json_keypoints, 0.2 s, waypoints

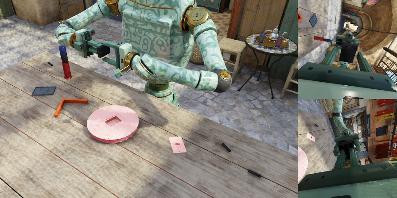R 440 -12 362, 0 100 0, -1 0 100, 15. L 440 11 361, 1 -100 0, -1 0 100, 62. Base. Camera 1132 703 836, -66 -45 -60, -57 82 1
{"right": {"points": [439.7, -131.5, 362.6, 440.4, -11.6, 344.9, 440.1, -11.5, 379.9]}, "left": {"points": [438.9, 131.1, 360.8, 439.6, 11.1, 402.0, 440.4, 11.2, 319.6]}, "base": [0.0, 0.0, 0.000]}

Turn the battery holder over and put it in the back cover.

{"right": {"points": [439.8, -131.7, 362.0, 440.5, -11.7, 348.5, 440.2, -11.7, 375.6]}, "left": {"points": [438.6, 131.0, 361.1, 439.3, 10.9, 402.3, 440.1, 11.0, 319.8]}, "base": [0.0, -0.1, 0.000]}
